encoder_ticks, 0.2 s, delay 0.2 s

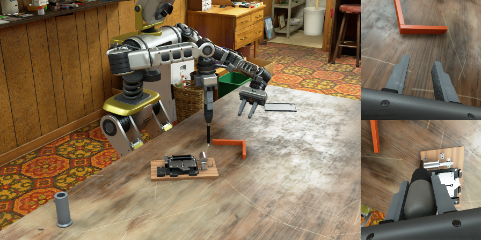R joints 108 52 -97 95 -78 92 1, 472 -252 229, 5 5 -100, 67 -74 0, 32. L joints 50 39 -57 89 -75 61 -53, 474 58 84, 0 -81 -58, -99 -9 11, 34. Torso joints 349. Base. Camera 1278 -1694 853, -50 78 -38, 84 53 -2
3279,2636,942,3128,1161,3098,2058,32,2615,2496,1401,3065,1198,2745,1448,34,349,0,0,2048

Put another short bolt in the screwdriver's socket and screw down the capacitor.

3271,2650,938,3123,1150,3093,2065,0,2683,2580,1381,3019,1170,2870,1476,34,349,0,0,2048
